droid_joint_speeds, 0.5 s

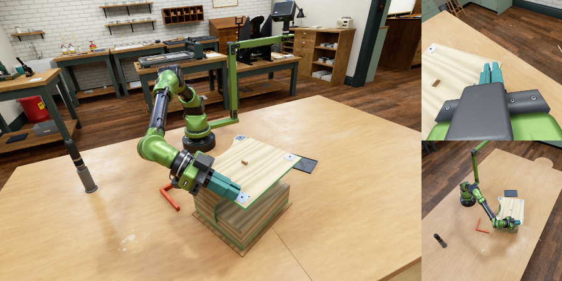R joints 30 46 8 67 39 80 -126, 601 -83 982, 54 70 -47, 80 -61 0, 6. Camera 957 -238 1350, -83 26 -50, 35 93 -9

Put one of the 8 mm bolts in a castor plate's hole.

[0.00, 0.01, 0.00, -0.01, 0.00, 0.00, 0.00, 1.00]
